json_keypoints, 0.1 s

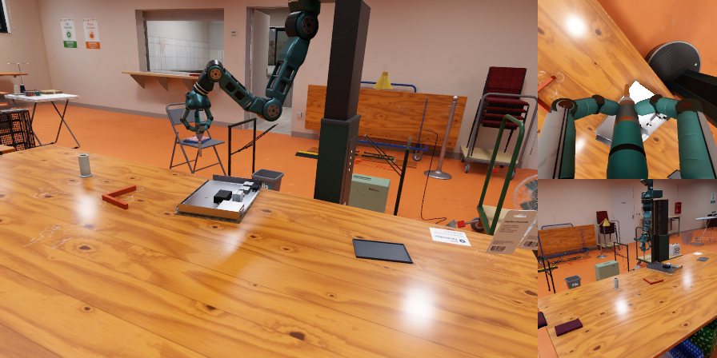R 370 282 214, 0 -4 -100, -95 -32 2, 24, tips 0 -21 136, 17 10 136, -17 10 136. Base. Camera -408 1351 494, 38 -86 -34, -91 -42 5
{"arm": {"points": [370.5, 286.9, 334.4, 390.7, 289.2, 214.1, 349.4, 275.5, 214.8], "thumb": [0.0, -20.5, 136.0], "index": [17.4, 10.0, 136.4], "middle": [-17.0, 9.8, 136.2]}, "base": [0.0, 0.0, 0.000]}

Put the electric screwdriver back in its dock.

{"arm": {"points": [422.6, 285.2, 337.3, 437.1, 284.7, 217.4, 409.0, 278.1, 217.4], "thumb": [0.0, -6.7, 126.8], "index": [-0.5, -1.9, 121.4], "middle": [1.0, -5.2, 119.2]}, "base": [-0.2, 0.0, 0.000]}
